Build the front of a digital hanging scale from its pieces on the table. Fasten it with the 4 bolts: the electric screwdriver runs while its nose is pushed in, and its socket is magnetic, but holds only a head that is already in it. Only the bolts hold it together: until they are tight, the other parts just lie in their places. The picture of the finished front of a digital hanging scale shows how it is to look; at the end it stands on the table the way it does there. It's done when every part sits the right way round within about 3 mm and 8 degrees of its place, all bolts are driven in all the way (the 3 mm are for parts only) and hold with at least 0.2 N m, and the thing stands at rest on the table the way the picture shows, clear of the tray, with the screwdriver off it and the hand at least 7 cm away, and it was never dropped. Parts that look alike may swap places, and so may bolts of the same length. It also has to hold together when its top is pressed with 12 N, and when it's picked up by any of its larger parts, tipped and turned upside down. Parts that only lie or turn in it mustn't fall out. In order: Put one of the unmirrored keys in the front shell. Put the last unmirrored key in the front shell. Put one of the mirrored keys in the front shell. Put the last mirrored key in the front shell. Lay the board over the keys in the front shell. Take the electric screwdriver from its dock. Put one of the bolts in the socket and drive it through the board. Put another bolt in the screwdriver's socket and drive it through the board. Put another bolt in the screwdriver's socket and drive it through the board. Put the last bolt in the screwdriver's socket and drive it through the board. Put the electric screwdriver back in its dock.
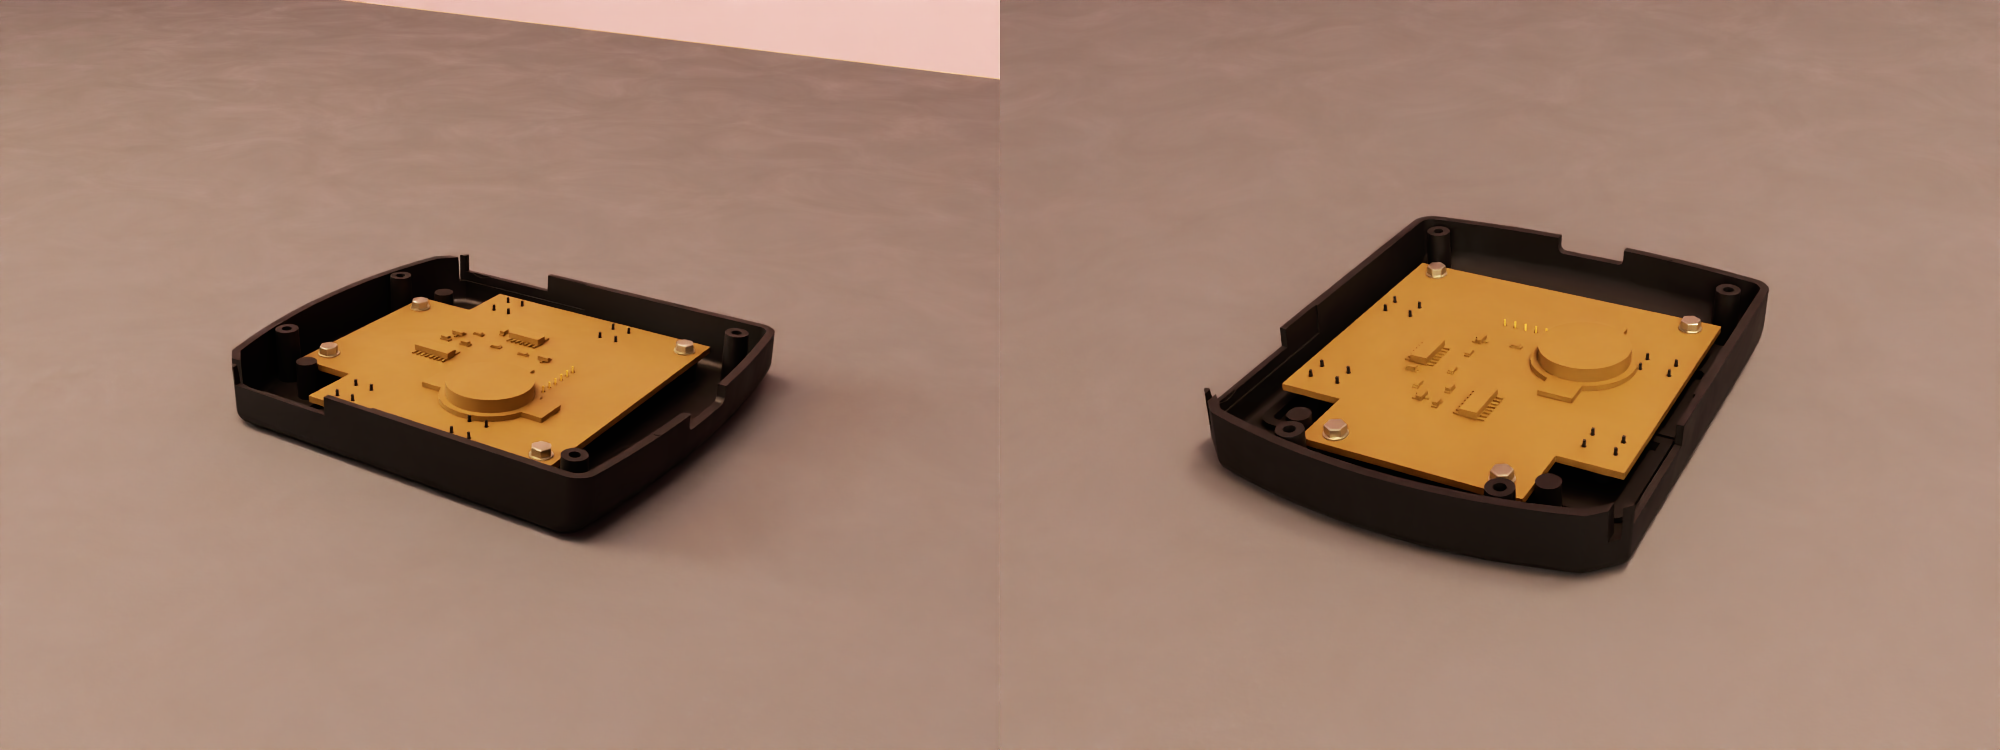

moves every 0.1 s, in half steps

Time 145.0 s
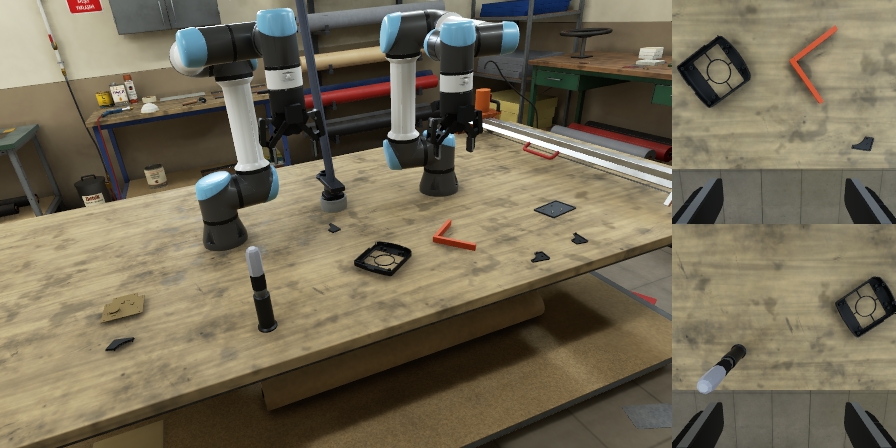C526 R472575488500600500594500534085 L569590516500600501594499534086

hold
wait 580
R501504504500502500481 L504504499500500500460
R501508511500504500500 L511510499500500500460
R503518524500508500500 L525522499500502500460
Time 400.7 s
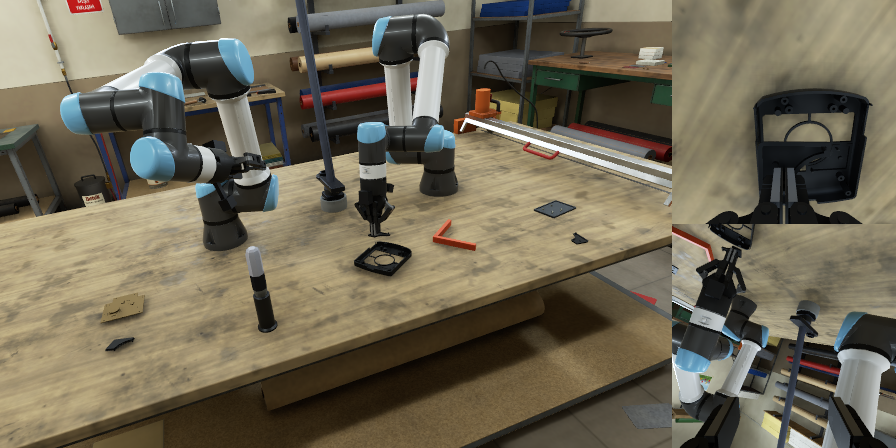C526 R441581494540543581409533527066 L517650533499599487581494442002

R407516457471498514500 L498556493513496491500
R409530457471498514500 L499540496
R410542458471496514500 L501524498
R416552459472496515500 L500510500500500500500
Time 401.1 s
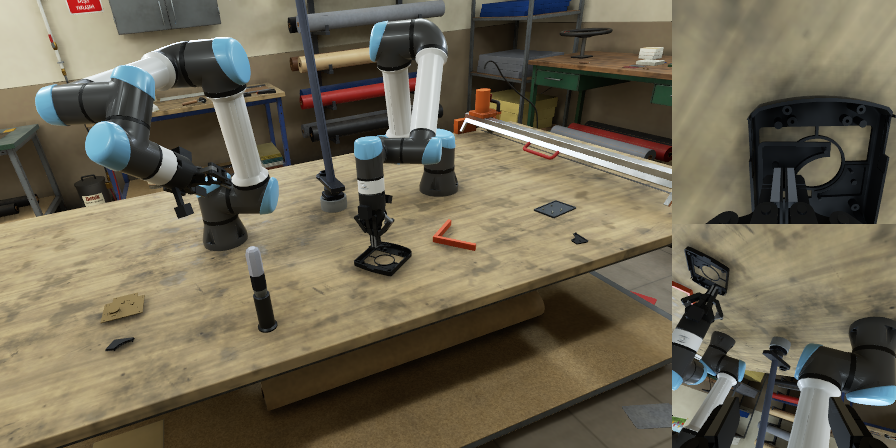C526 R421588485534562570406529520066 L517658532502600491582494442002

R421558463472498515500
R425566466471498514500
R428570467471498512500
R429574466473498513500
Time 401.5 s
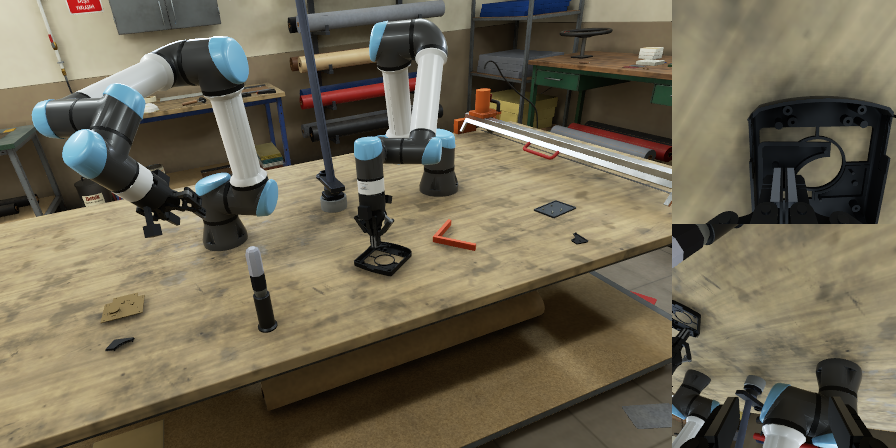C526 R407601478529576559404524515066 L517658532502600492582494442002

R430574464472498515500
R430572464472498515500
R430570464472498515500
R428572463472498515500
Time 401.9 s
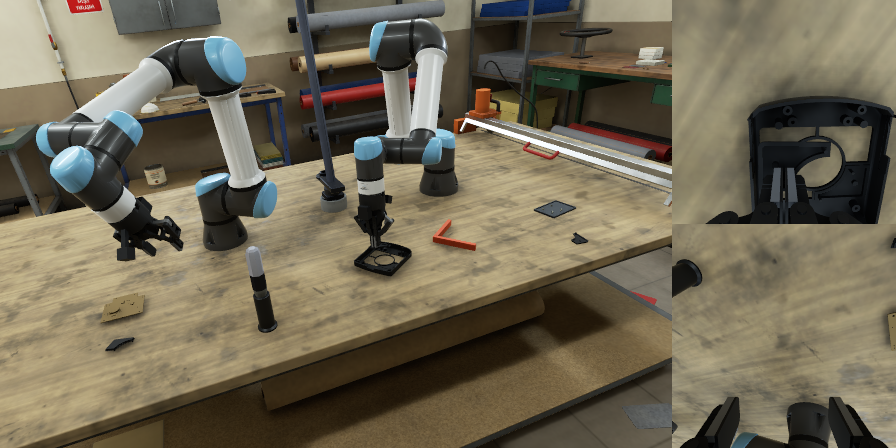C526 R390618469520589542402517510066 L517658532502600492582494442002

R430570464471498512500
R431570466471498512500
R430570468472498515500
R430570470472498515500
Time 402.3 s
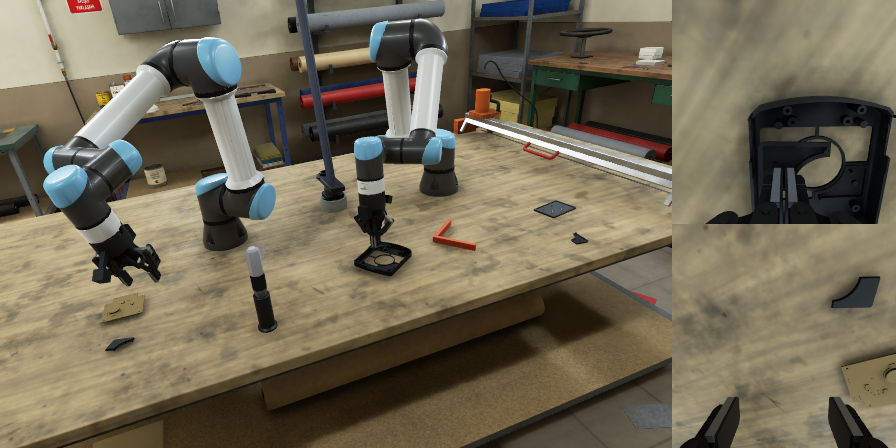C526 R374633462512596524401510507066 L517658532502600492582494442002

R430570470472498515500
R430570468472500515500
R437568468473500513500
R446562473477498512500
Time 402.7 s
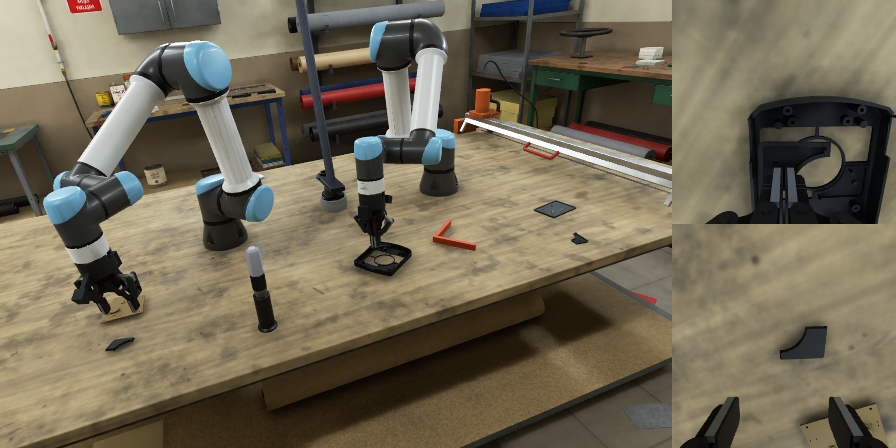C526 R360648456503600506400503506066 L517658532502600492582494442002

R460554479482498509500
R480540490
R495526496
R501512498
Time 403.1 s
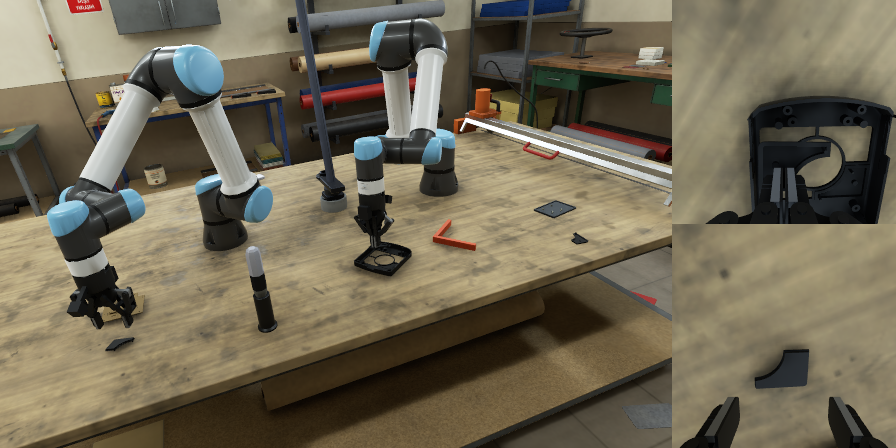C526 R355655454500600501400500506066 L517658532502600492582494442002

hold
hold
R500500500
hold
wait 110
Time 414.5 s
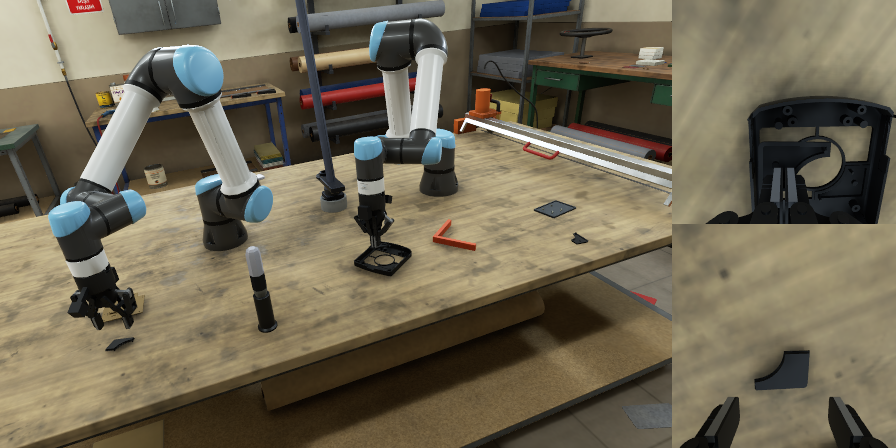C526 R356655453500600501400500505066 L517658532502600492582494442002

hold
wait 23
L500506500
L500512500
L497518501499498497500
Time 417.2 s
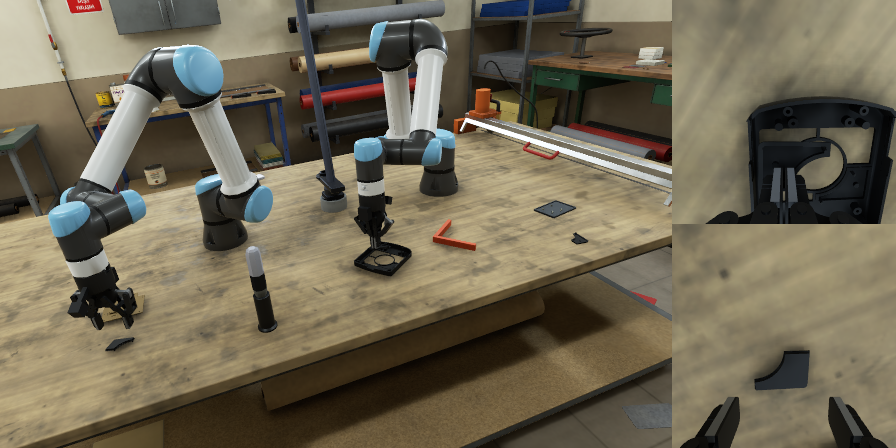C526 R356655453500600501400500505066 L517659532502600492582494442002

L497520501
L498518499
L500514500
L500512500
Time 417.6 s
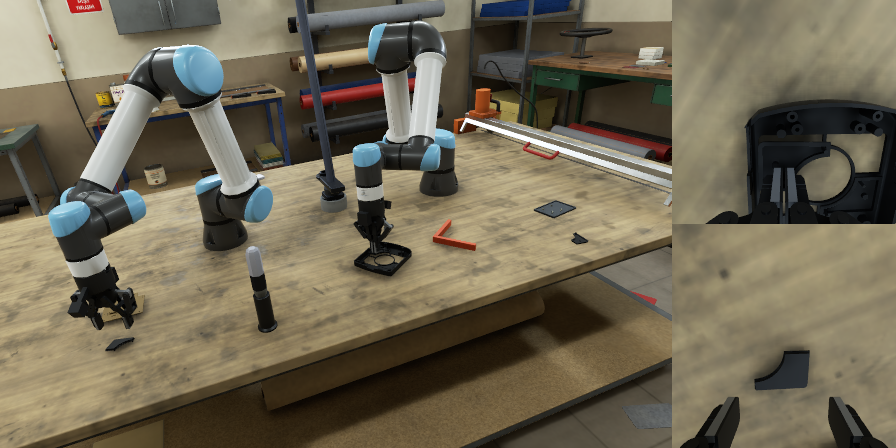C526 R356655453500600501400500505066 L517663532503600491582493443002

L500510500
hold
hold
hold
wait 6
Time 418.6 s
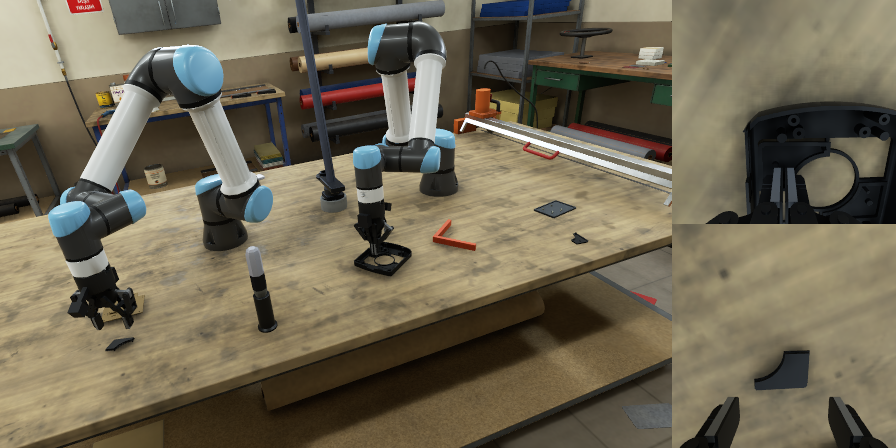C526 R356655453500600501400500505066 L517664532503600491582493443002

L501500504
L500500506
hold
L499500502
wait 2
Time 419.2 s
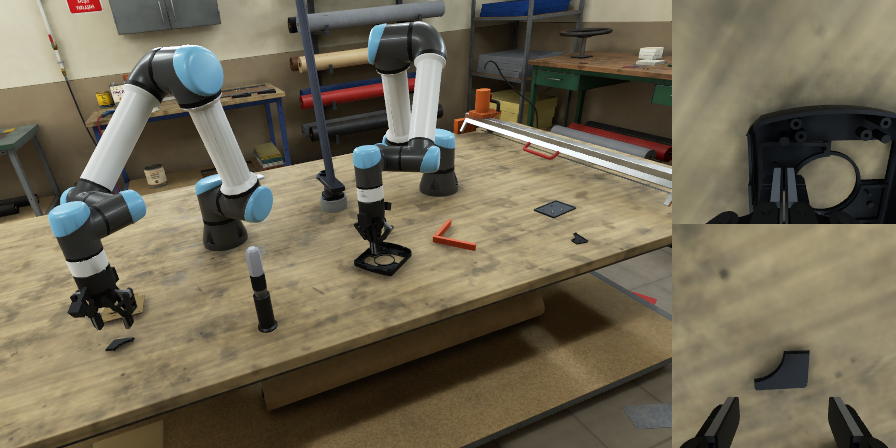C526 R356655453500600501400500505066 L517664533503600491582493443002

hold
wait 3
L500500500500500500514
L500500500500500500503
hold
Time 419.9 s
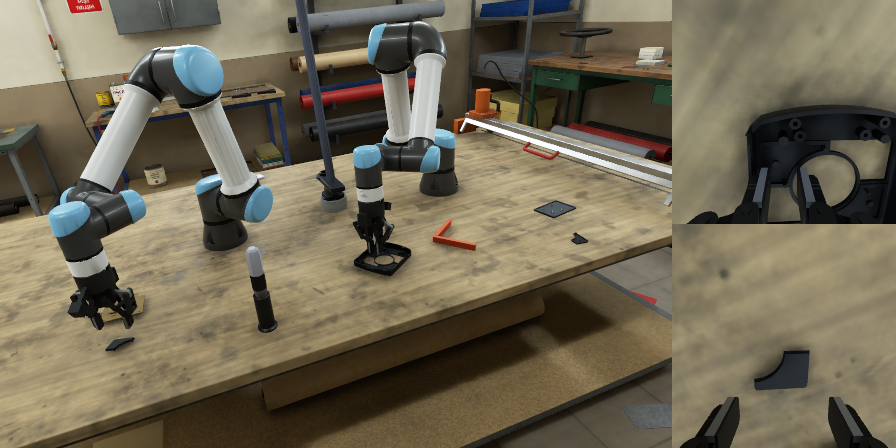C526 R356655453500600501400500505066 L517664533503600491582493443011

hold
hold
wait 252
R500502500
R502510501
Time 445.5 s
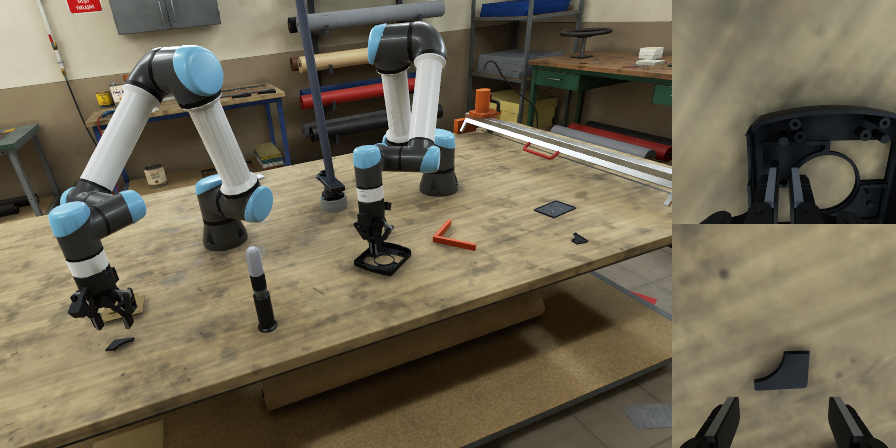C526 R356655453500600501400500505066 L517664533503600491582493443008

R504520501
R504534501
R502540501
R500538500
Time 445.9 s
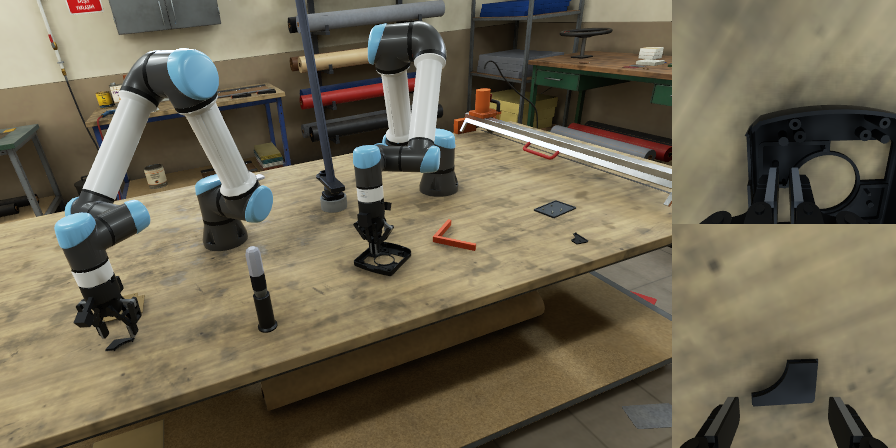C526 R356663454500600501400500505066 L517664533503600491582493443008

R500526500
R500518500
R502512501
hold
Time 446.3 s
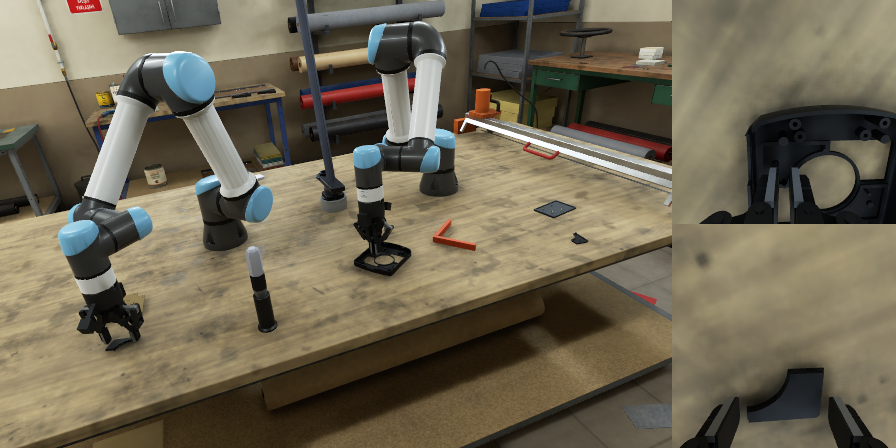C526 R356667454500600501400500505066 L517664533503600491582493443008

hold
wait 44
R500500500500500500483
hold
hold
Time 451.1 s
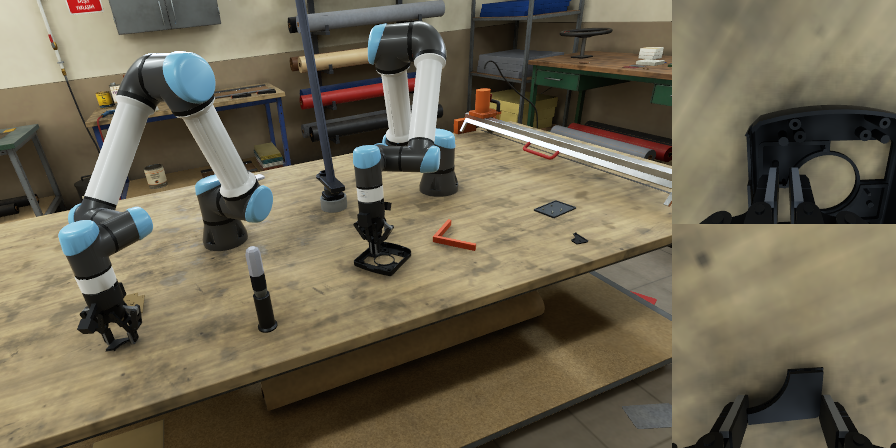C526 R356667454500600501400500505053 L517664533503600491582493443008

hold
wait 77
R500494500
R499482502
R503464503
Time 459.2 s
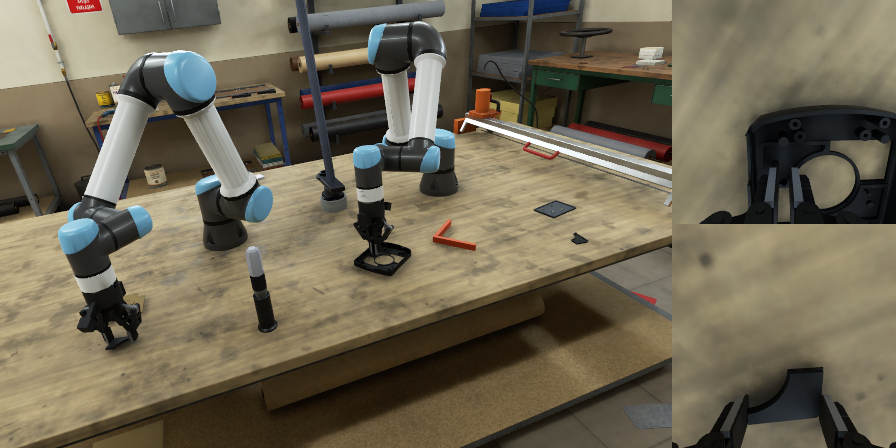C526 R356665454500600501400500505053 L517664533503600491582493443008

R509450505500498500500
R527450515506492494500
R545458531514486483500
R560464542515480478500
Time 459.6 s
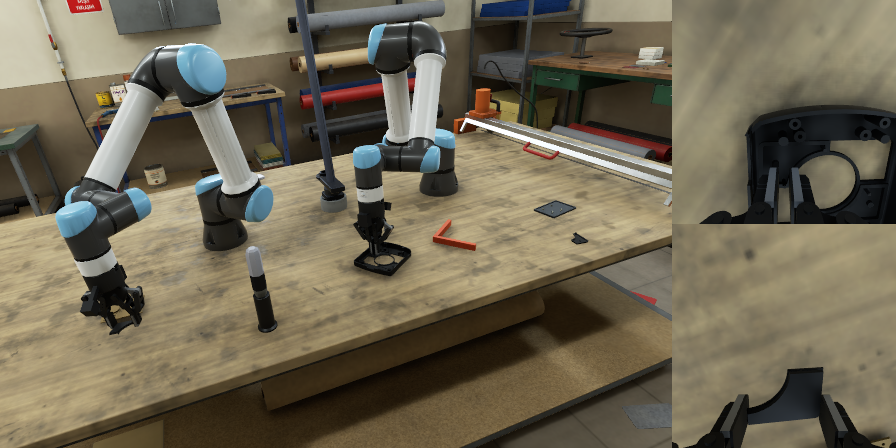C526 R360656456503600503400503501053 L517664533503600491582493443008

R573464550516478474500
R576464553519478472500
R576464553518478470500
R578464553516478469500
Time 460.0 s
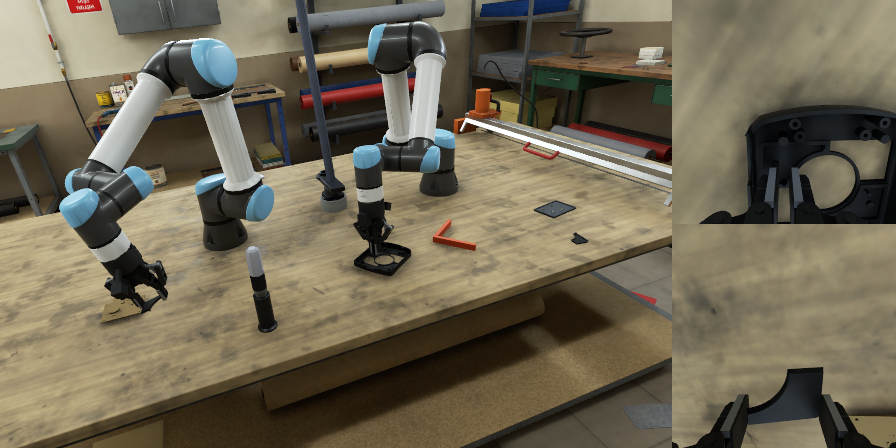C526 R378647468522596518404524485053 L517664533503600491582493443008

R578464553516478469500
R576466551516478467500 L500494500
R576466551514480467500 L501484503
R576466551513480466500 L499466502
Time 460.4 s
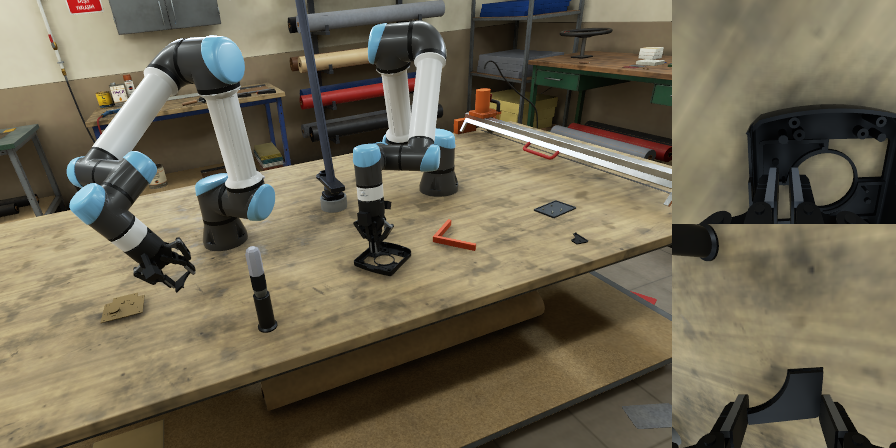C526 R392641478536588530414544475053 L517663533503600491582493443008

R576466551511480466500 L498448499
R579466549511482464500 L496440499496496505500
R579466549511484464500 L498442499490490514500
R577464549509484463500 L496440501487486523500
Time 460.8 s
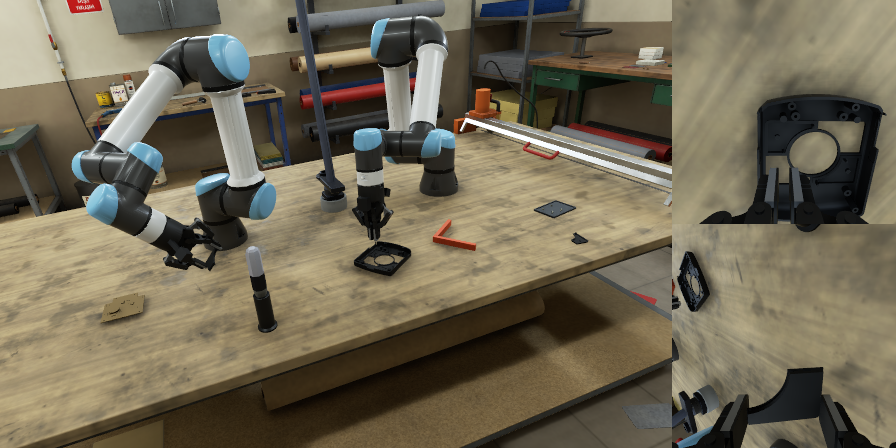C526 R411633491553573544433567468053 L516651533499599487584494446008

R578462547507484463500 L494434500485484527504
R578462545507486463500 L491430501485482529500
R579464543507488463500 L491430501485482529500
R579462541505488462500 L491428501484484531500
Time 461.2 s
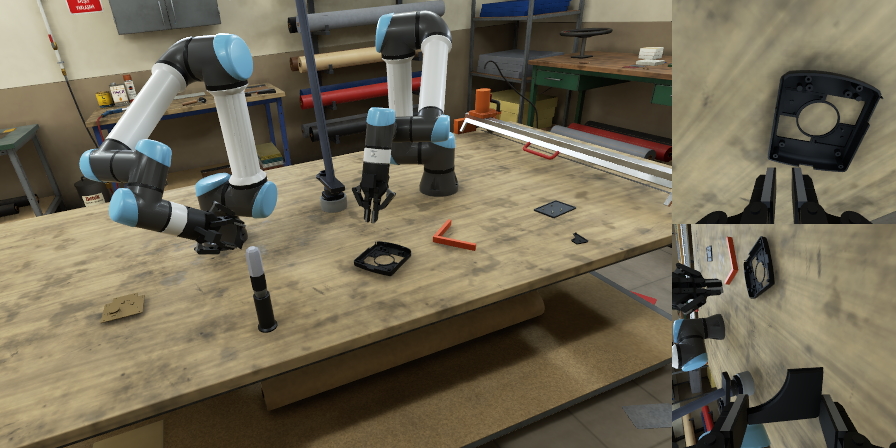C526 R428625501564555553457583465053 L515636534481595474590507458012

R577462541505488462500 L493432502486484531500
R580462539506490460500 L493432502488484532500
R581460537504492459500 L489432501490486532500
R581460536504494459500 L489432503489486534500
